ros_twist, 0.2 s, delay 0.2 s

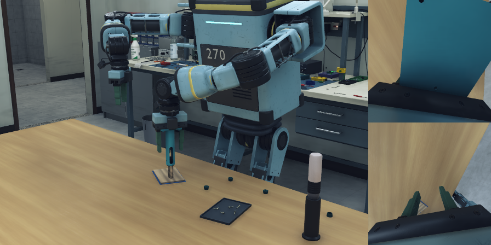R 362 -288 232, 0 1 -100, -87 -50 0, 48. L 391 15 118, 0 0 -100, -88 48 -1, 65. Base. Camera 1469 1200 650, -67 -69 -27, -72 70 -1

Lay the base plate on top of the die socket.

right_twist: {linear: {x: 0.000, y: 0.000, z: 0.000}, angular: {x: 0.00, y: 0.00, z: 0.00}}
right_gripper: {position: 0.048}
left_twist: {linear: {x: 0.000, y: -0.003, z: -0.002}, angular: {x: 0.00, y: 0.01, z: -0.44}}
left_gripper: {position: 0.056}
cmd_vel: {linear: {x: 0.000, y: 0.000}, angular: {z: 0.00}}
